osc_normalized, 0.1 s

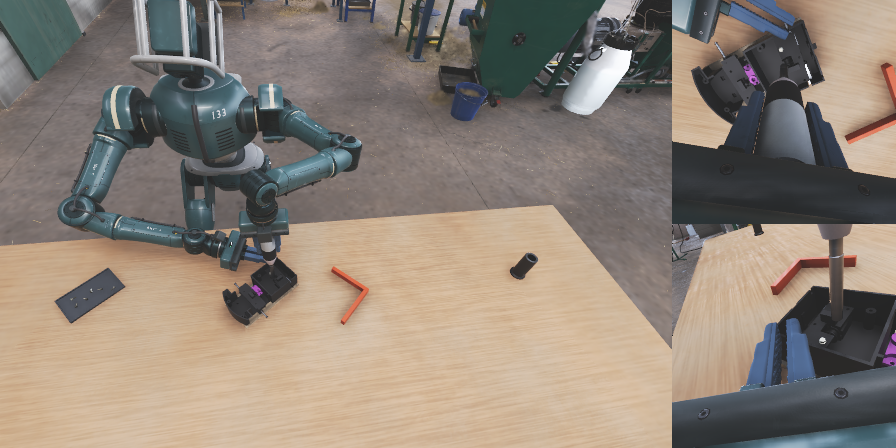R 442 164 67, 24 95 -20, 97 -25 0, 7. L 499 180 191, 0 0 -100, 1 100 0, 37. Base. Camera 1007 234 863, -64 15 -75, 15 99 6

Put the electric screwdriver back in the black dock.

[0.000, 0.000, 0.000, 0.000, 0.000, 0.000, 0.84, -0.044, -0.019, -0.002, 0.000, 0.000, 0.000, 0.98, 0.000, 0.000, 0.000]
